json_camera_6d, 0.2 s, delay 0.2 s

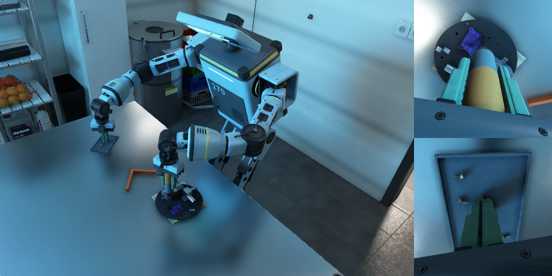R -540 11 1771, -5 80 60, 100 3 5, 2. L -150 180 1312, -5 80 59, -86 -34 38, 34. Base. Camera 1113, 5 -80 -60
{"right": {"position": [-0.540, 0.011, 1.771], "rotation": [-0.019, -0.600, 0.800, 0.999, 0.028, 0.045], "gripper": 0.002}, "left": {"position": [-0.150, 0.180, 1.312], "rotation": [-0.503, 0.492, -0.710, -0.863, -0.338, 0.376], "gripper": 0.034}, "base": [0.000, 0.000, 0.000]}

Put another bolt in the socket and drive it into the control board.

{"right": {"position": [-0.514, -0.008, 1.732], "rotation": [0.185, -0.523, 0.832, 0.982, 0.070, -0.175], "gripper": 0.003}, "left": {"position": [-0.148, 0.155, 1.293], "rotation": [-0.503, 0.491, -0.711, -0.862, -0.339, 0.376], "gripper": 0.000}, "base": [0.000, 0.000, 0.000]}
